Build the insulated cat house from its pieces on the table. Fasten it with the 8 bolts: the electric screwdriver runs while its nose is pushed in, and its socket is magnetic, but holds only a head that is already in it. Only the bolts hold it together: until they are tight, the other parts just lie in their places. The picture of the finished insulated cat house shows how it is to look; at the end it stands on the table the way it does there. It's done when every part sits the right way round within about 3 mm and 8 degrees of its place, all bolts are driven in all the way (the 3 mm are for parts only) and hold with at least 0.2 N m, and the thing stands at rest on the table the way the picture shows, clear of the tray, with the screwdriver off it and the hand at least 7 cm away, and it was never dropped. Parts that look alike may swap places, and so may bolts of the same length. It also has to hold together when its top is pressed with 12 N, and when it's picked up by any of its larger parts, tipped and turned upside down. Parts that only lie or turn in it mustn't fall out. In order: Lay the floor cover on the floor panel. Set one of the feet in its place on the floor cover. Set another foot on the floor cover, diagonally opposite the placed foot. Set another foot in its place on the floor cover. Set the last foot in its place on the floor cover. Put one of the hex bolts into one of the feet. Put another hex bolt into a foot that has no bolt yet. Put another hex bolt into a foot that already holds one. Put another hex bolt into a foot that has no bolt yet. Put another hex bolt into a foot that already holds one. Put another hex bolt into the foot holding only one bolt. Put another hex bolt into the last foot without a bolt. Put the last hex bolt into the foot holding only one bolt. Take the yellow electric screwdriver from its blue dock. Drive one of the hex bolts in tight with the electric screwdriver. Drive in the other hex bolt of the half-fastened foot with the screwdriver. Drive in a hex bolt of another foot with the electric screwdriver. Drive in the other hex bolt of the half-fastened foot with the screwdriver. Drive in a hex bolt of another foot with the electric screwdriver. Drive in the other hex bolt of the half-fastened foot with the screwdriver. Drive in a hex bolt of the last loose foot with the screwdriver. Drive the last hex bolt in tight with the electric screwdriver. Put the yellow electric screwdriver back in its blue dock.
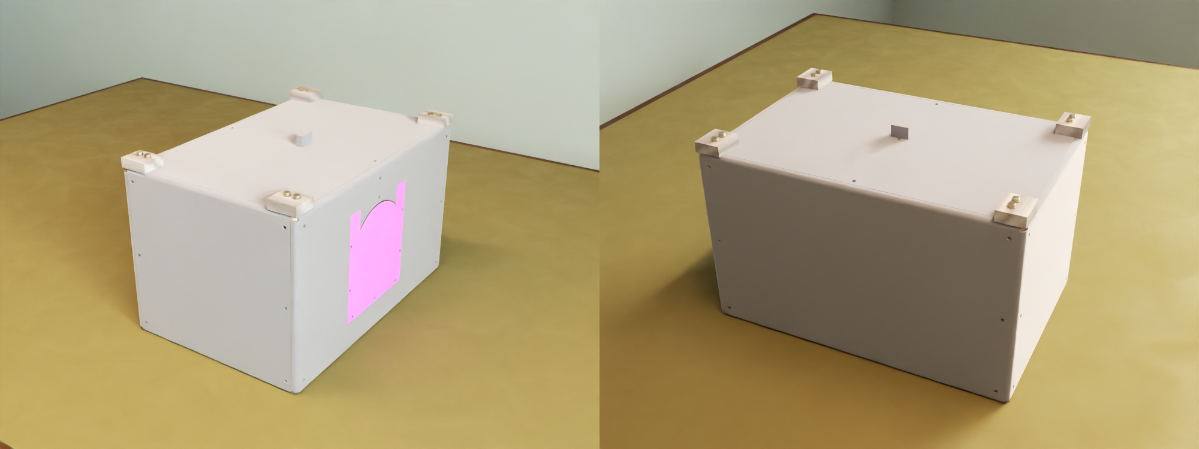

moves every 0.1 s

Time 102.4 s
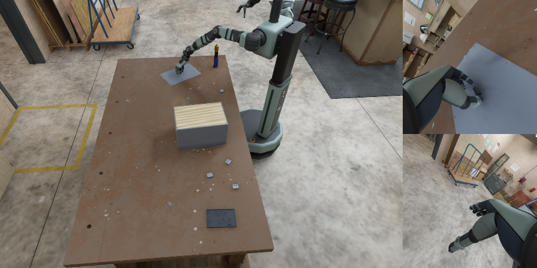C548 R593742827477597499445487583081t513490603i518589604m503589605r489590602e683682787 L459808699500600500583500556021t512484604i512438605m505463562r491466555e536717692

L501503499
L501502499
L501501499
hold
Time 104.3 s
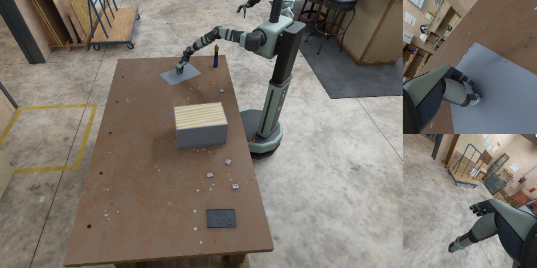C548 R594742827477597499445487583081t513490603i518589604m503589605r489590602e683682787 L459808699499600500583501556013t513479605i512444606m505463562r491466555e536718692

Lt500500499i501508500
Li501509499
Li501510499
Li501509499
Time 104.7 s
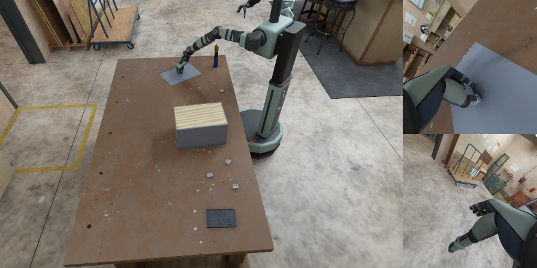C548 R594742827477597499445487583081t513490603i518589604m503589605r489590602e683682787 L459808698499600500583501556010t513480604i513451606m505463562r491466555e536718692

Li501507499
Lt500496500i501506498
Lt500491499i501508497m500500498r500500498
Lm500500497
Lt500490498i501509497r500500497
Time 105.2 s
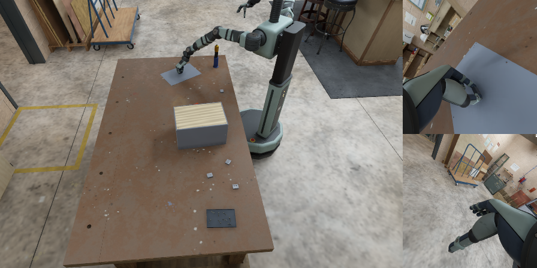C548 R594742827477597499445487583081t513490603i518589604m503589605r489590602e683682787 L459809698499600500583501556008t513479605i513453606m505463560r491466554e536718692

Lm500500497
Lr500500498
Lt501492498m500500497r500500498
Lr500500498
Lm500500497r500500498
Lr500499498
Lm500499498
hold
Lr500499499
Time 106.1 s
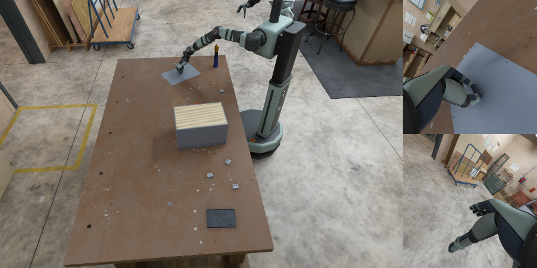C548 R594742827477597499445487583081t513490603i518589604m503589605r489590602e683682787 L459809698499600500583501556008t513479604i513453606m505462554r491465548e536718692

hold
hold
hold
hold
hold
hold
hold
hold
hold
hold
hold
hold
hold
hold
hold
hold
hold
Lt501492498
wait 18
Li501508498
hold
hold
hold
Li501507497
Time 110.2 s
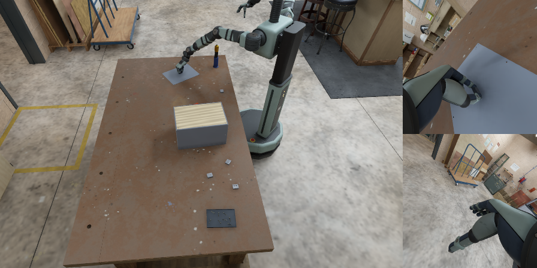C548 R594742827477597499445487583081t513490603i518589604m503589605r489590602e683682787 L459809698499600500583501556007t513478604i514455606m505462554r491465548e536718692

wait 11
Lt501492499
hold
hold
hold
hold
hold
hold
hold
hold
hold
L501500498
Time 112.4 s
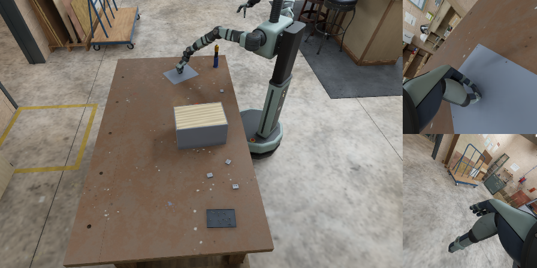C548 R594742827477597499445487583081t513490603i518589604m503589605r489590602e683682787 L459809698499600500583501556007t513477604i514454606m505462554r491465548e536718692

L501498498
L501493496500501500500i501507498
L501487494500502500500
L499478488500503500500e501480503
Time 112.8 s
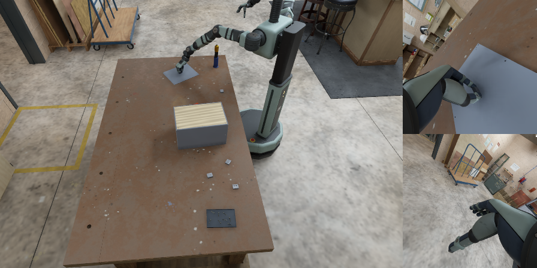C548 R593742827477597499445487583081t513490603i518589604m503589605r489590602e683682787 L459806697500600499584501555006t513477604i513454606m505462554r491465548e536715692

L496472482500505500500t500493498
L494468472500506500500
L493470463500507499500
L493470457500508499500
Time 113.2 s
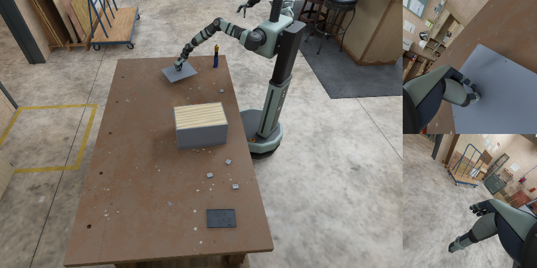C548 R594742827477597499445487583081t513490603i518589604m503589605r489590602e683682787 L457794687500600499588501548006t513477604i513454606m505462554r491465548e536701691

L494472455500509499500
L493474454499508500500
L492475452499508500500
L492477453500508499500
